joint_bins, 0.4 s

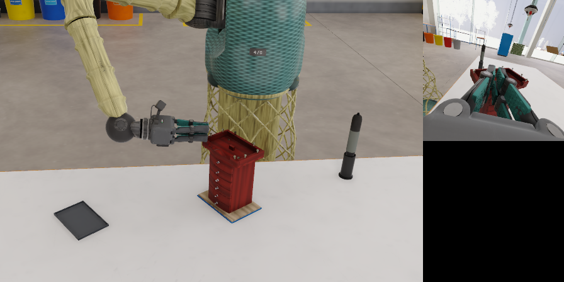R joints 119 45 22 104 -145 66 43, 655 -168 235, -16 98 -9, 98 16 -7, 6. Torso joints 662. Base. Camera 1823 -93 854, -87 -4 -49, -6 100 3

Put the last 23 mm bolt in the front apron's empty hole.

128 128 128 128 128 128 128 48 128 128 128 128
